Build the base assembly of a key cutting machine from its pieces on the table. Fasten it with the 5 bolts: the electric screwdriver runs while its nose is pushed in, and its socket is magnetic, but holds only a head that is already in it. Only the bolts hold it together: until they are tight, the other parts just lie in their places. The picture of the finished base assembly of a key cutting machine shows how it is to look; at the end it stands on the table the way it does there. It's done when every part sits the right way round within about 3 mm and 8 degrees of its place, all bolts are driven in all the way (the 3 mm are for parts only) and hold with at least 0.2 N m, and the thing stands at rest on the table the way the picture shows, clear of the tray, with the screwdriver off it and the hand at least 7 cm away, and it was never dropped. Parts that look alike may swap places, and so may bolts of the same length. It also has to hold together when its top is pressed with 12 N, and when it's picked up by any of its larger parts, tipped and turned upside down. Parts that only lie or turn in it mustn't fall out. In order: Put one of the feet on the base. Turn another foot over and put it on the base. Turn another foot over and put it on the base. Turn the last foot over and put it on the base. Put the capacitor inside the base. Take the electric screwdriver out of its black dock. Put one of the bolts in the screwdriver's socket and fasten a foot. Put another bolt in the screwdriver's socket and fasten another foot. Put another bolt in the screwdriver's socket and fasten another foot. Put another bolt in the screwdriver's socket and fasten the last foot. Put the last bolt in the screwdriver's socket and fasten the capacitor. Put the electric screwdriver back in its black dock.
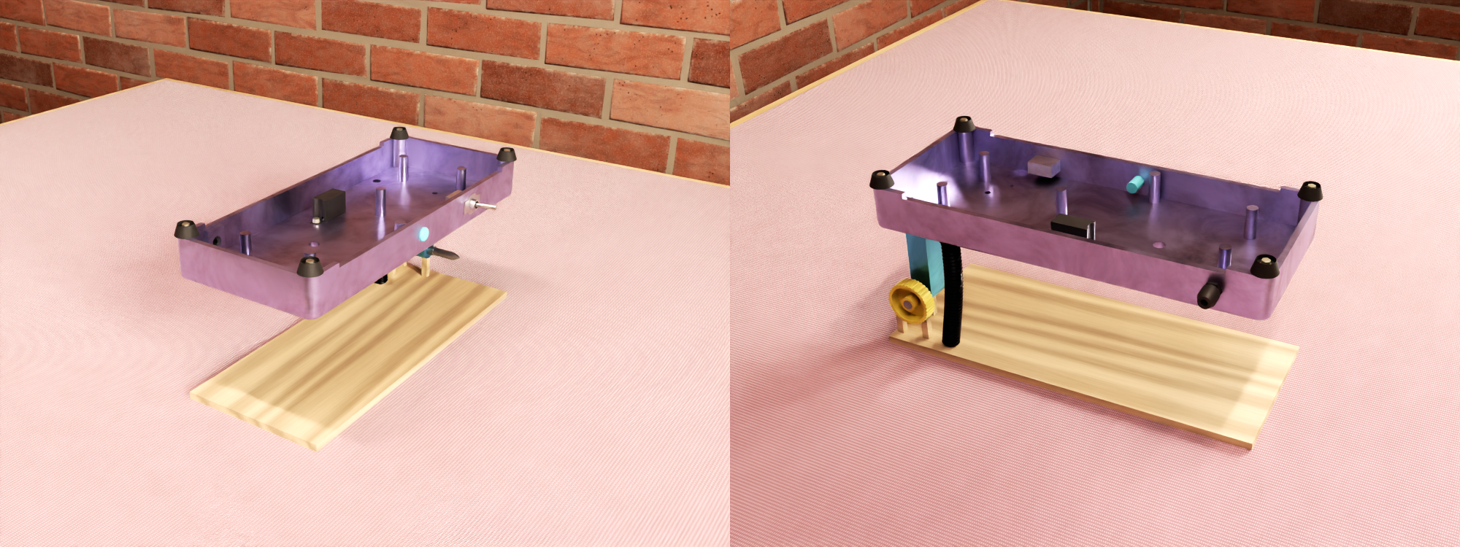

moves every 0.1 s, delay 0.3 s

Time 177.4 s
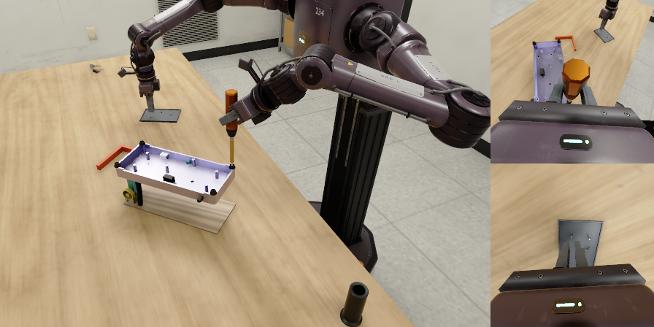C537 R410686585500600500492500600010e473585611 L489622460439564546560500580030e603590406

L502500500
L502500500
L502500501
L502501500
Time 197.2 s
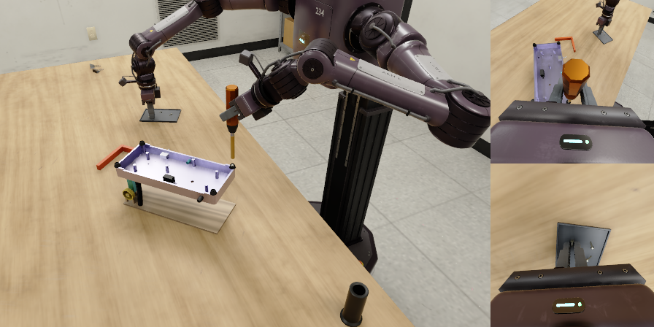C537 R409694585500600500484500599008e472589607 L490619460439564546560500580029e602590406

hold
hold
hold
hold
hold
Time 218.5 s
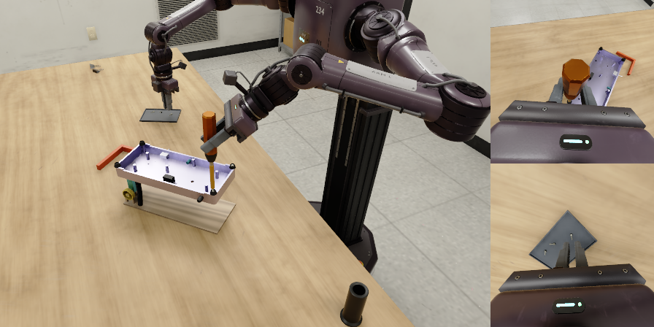C537 R426685587500600500572500431010e482588626 L477623431424564494492500600029e599586405

L501502500
L501499500
hold
L501499500
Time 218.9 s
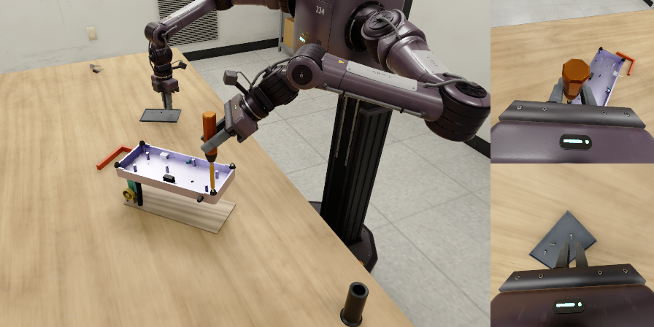C537 R426685587500600500572500431010e482588626 L477623431424564494492500600029e599586405

hold
hold
hold
hold
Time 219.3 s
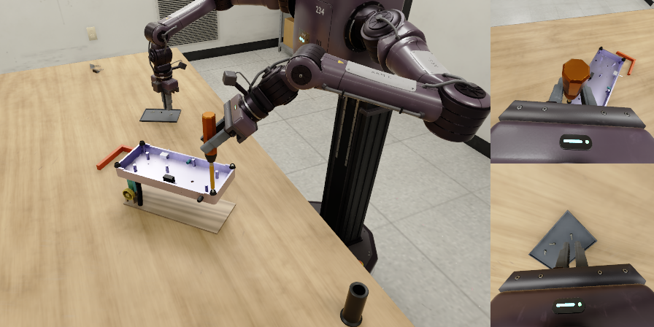C537 R426685587500600500572500431010e482588626 L477623431424565494492500600029e599586404

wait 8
L502500501
hold
L502500500
L501500500
hold
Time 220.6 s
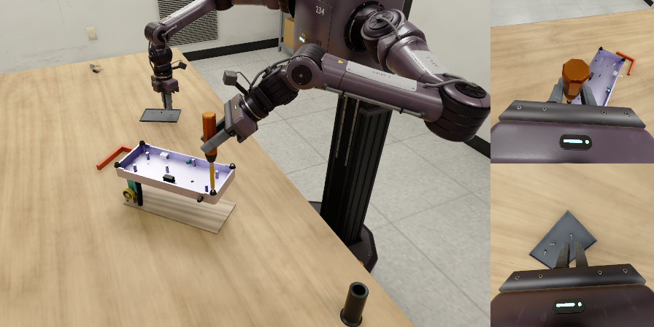C537 R426685587500600500572500431010e482588626 L477623431424564494492500600029e599586405

hold
hold
hold
hold
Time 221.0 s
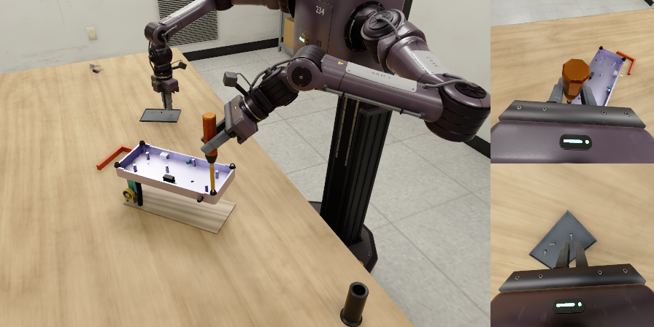C537 R426685587500600500572500431010e482588626 L477624431424564494492500600029e599586405

hold
L501498501
hold
L501499501
hold
L502500501
L502500500
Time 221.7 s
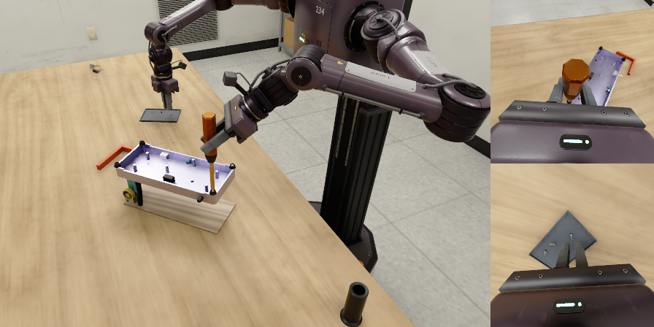C537 R426685587500600500572500431010e482588626 L477623431424564494492500600029e599586405

L502500500
L502500500
hold
L501500501
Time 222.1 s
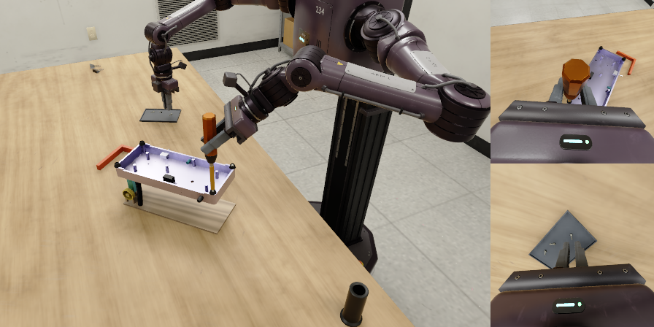C537 R426685587500600500572500431010e482588626 L477624431424564494492500600029e599586405

L502500501
L502500500
L502501500
hold
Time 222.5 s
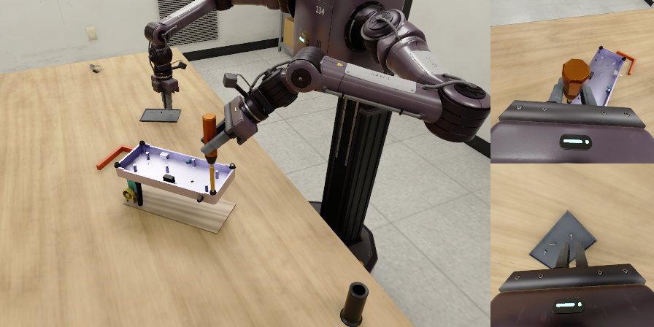C537 R426685587500600500572500431010e482588626 L477624431424564494492500600029e599586405

L501502500
L501499500
hold
hold
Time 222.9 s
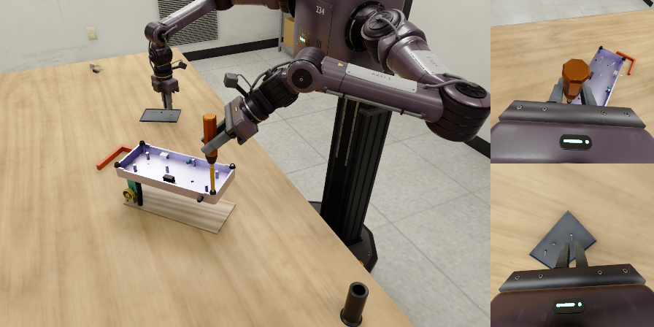C537 R426685587500600500572500431010e482588626 L477624431423564494492500600029e599586405

hold
hold
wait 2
L501498500
L501497500
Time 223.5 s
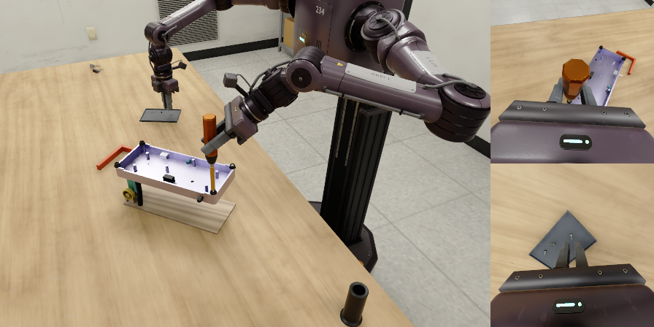C537 R426685587500600500572500431010e482588626 L477624431424565494492500600029e599586405

hold
L501497499
L501498499
hold
L502500500
hold
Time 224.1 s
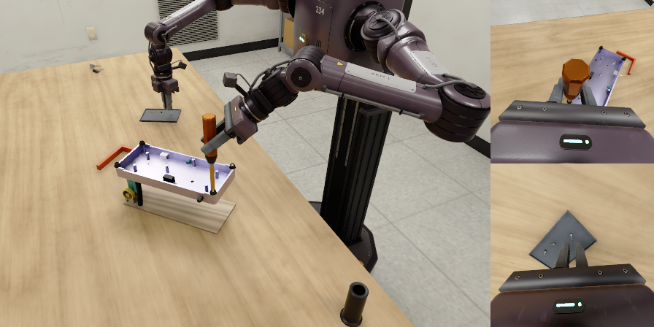C537 R426685587500600500572500431010e482588626 L477624431424565494492500600029e599586405

hold
L502499500
L502500500
L501500500
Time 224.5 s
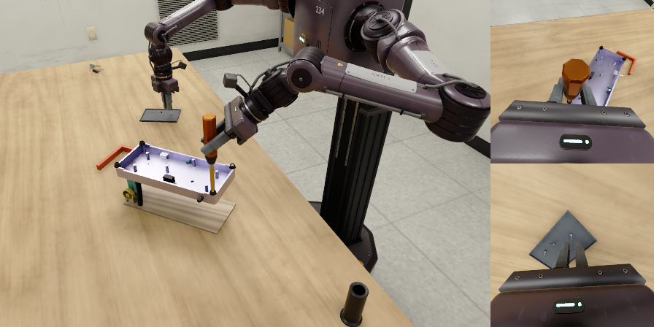C537 R426685587500600500572500431010e482588626 L477624431424564494492500600029e599586405

L501501500
hold
L501502500
hold
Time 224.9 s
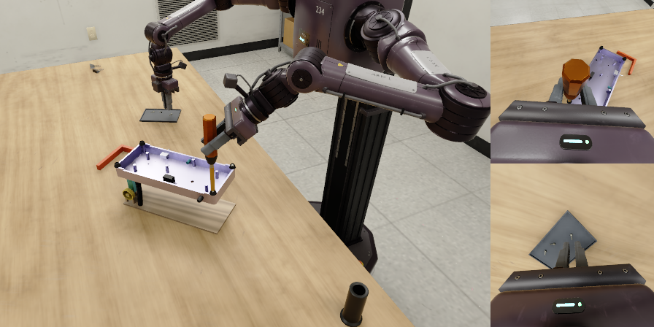C537 R426685587500600500572500431010e482588626 L477624431424564494492500600029e599586405

L502503500
L501499500
hold
hold
hold
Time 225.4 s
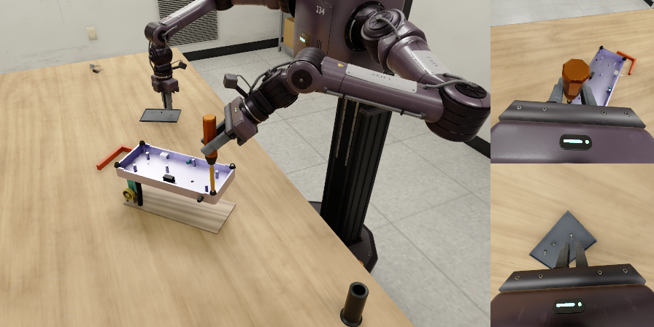C537 R426685587500600500572500431010e482588626 L477625431424564494492500600029e599586405

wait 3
L502499500
L501498500
hold
L502497500
hold
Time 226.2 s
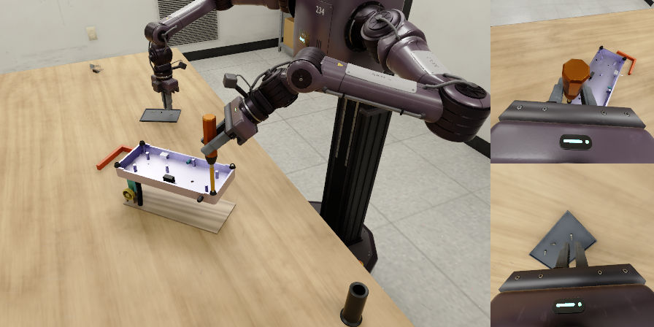C537 R426685587500600500572500431010e482588626 L477624431424564494492500600029e599586405

L501498501
L501499501
L501500500
L502500500
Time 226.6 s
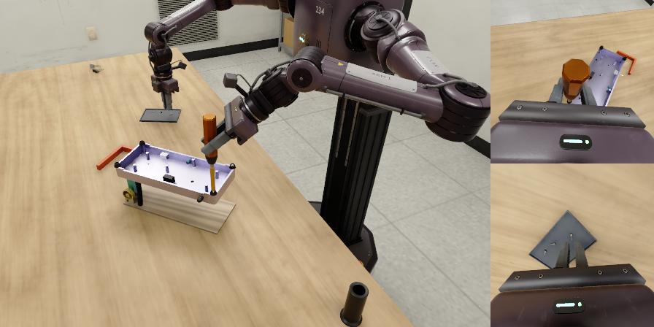C537 R426685587500600500572500431010e482588626 L477624430424565494492500600029e599586405

L502500500
hold
L502501500
L501502500
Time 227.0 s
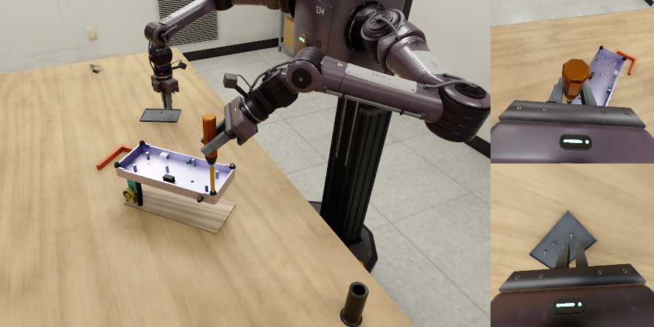C537 R426685587500600500572500431010e482588626 L477624431424564494492500600029e599586405

hold
L501499500500500500500
hold
L501499500
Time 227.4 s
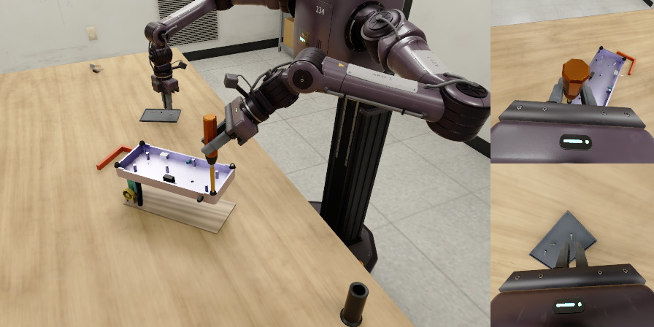C537 R426685587500600500572500431010e482588626 L477624431423564494492500600029e600586405

hold
hold
hold
hold
